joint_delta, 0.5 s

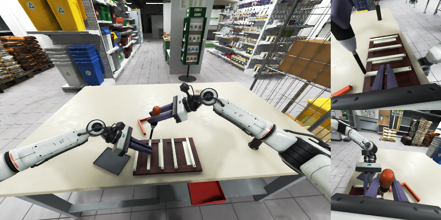R joints 60 33 -57 90 -78 52 -43, 542 32 193, 15 87 -46, 99 -17 1, 35. L joints 60 45 -78 92 -69 51 -63, 471 51 38, 0 -75 -66, -100 0 0, 8. Torso joints 309. Base. Head -4 38. Camera 155 -6 531, 79 -5 -61, -7 -100 0

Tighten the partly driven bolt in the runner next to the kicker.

R506491494491495503504465 L499498495497494501503501 B500500500
